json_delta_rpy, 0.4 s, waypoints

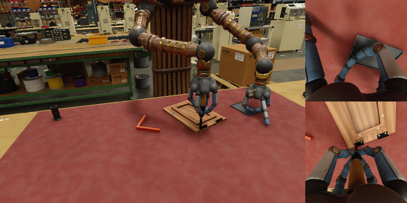R 829 -96 126, 1 1 -100, 72 70 1, 24, tips 0 -21 177, 23 0 177, 1 22 177, -20 2 178. L 735 286 3, 0 0 -100, -21 -98 0, 7, tips 0 14 162, 146 0 158, 0 -13 162, -146 0 157. Base. Camera 1595 -454 589, -89 13 -44, 17 98 -5

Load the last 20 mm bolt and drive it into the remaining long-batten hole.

{"right": {"position": {"x": -0.2, "y": -0.2, "z": -6.0}, "rotation": {"roll": -0.2, "pitch": 0.0, "yaw": -0.1}, "grip": 0.05, "thumb": {"thumb_x": -1.0, "thumb_y": 26.0, "thumb_z": -17.0}, "index": {"index_x": -34.9, "index_y": 1.0, "index_z": -23.0}, "middle": {"middle_x": -3.3, "middle_y": -36.1, "middle_z": -25.1}, "ring": {"ring_x": 34.0, "ring_y": -3.1, "ring_z": -23.0}}, "left": {"position": {"x": 0.2, "y": -0.2, "z": -2.9}, "rotation": {"roll": -0.1, "pitch": 0.1, "yaw": 0.1}, "grip": 0.00, "thumb": {"thumb_x": 0.0, "thumb_y": -7.4, "thumb_z": 1.1}, "index": {"index_x": 0.6, "index_y": 0.0, "index_z": 0.0}, "middle": {"middle_x": 0.6, "middle_y": 7.0, "middle_z": 1.1}, "ring": {"ring_x": 0.4, "ring_y": 0.0, "ring_z": -0.3}}, "base": {"forward": -0.1, "left": 0.0, "turn_left": 0.0}}
